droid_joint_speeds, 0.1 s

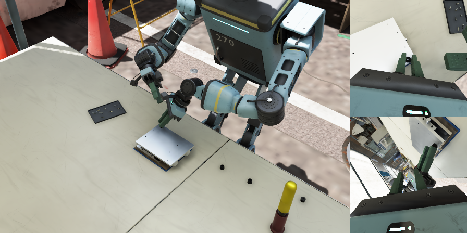R joints 34 25 -15 121 -113 55 83, 492 -94 165, 49 82 -29, -50 0 -86, 29. L joints 93 18 -91 101 -139 63 51, 511 -55 70, 44 -37 -82, -64 -77 1, 15. Torso joints 419. Base. Camera 1340 746 1136, -56 -49 -67, -66 75 0

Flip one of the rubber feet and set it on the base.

[0.00, 0.00, 0.00, 0.00, 0.00, 0.00, 0.00, 0.74, -0.01, -0.02, -0.04, -0.02, -0.03, -0.02, 0.03, 0.91, 0.001, 0.000, 0.000, 0.00]
